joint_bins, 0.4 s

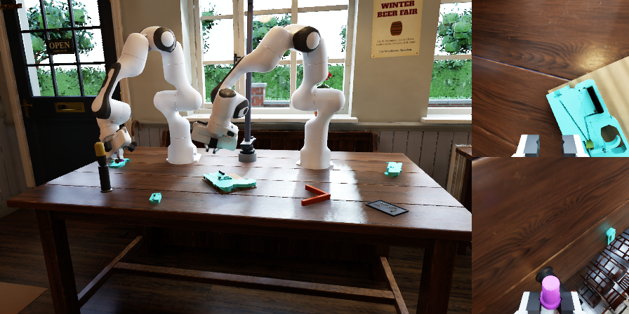R joints 6 8 -42 154 77 45 96, 407 -528 99, 43 46 -78, 19 80 57, 16. L joints 17 19 36 131 29 29 -145, 365 -96 144, -25 -36 -90, -22 93 -30, 19. Camera 1712 312 474, -95 -21 -25, -21 98 -2

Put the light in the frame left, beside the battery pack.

130 117 141 146 155 172 132 0 91 136 157 118 166 138 48 71
